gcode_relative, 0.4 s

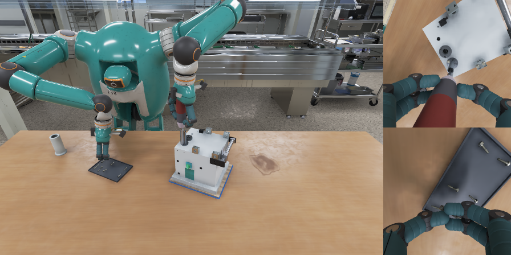R 386 -36 33, 10 -14 -99, 98 19 8, 0, tips 0 -6 129, 12 4 130, -12 4 130. L 454 289 246, -12 -7 -99, 83 54 -14, 21, tips 0 20 128, 12 -17 130, -12 -21 129. Base. Camera 1057 323 607, -84 0 -54, 0 100 0

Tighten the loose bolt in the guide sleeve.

T2 G91 G1 X0.0 Y0.0 Z0.0 A0.0 B0.0 C0.0 S6.1
T2 M100 (middle) 0.0 0.1 -1.0
